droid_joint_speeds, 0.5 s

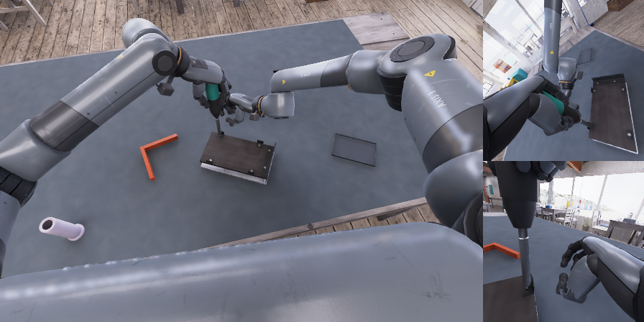R joints 72 37 -109 62 -140 -19 -92, 611 -12 58, -5 58 -82, 87 42 24, 3, tips 17 32 108, 25 60 109, 6 44 75, -13 40 66. L joints 43 41 -44 108 72 -66 -17, 545 14 220, 1 -3 -100, -26 97 -3, 25, tips 18 -27 124, 25 -67 124, 6 -69 124, -14 -61 121. Torso joints 716. Base. Camera 114 -8 691, 45 -6 -89, -13 -99 0

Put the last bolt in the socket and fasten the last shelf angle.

[0.00, -0.01, 0.00, -0.01, 0.00, -0.01, 0.01, 0.97, 0.000, 0.000, 0.000, 0.000, 0.000, 0.000, 0.000, 0.000, 0.000, 0.000, 0.000, 0.000, 0.00, -0.01, -0.01, -0.01, -0.01, 0.01, -0.01, 0.90, 0.000, 0.000, 0.000, 0.000, 0.000, 0.000, 0.000, 0.000, 0.000, 0.000, 0.000, 0.000, 0.000, 0.000, 0.000, 0.000]
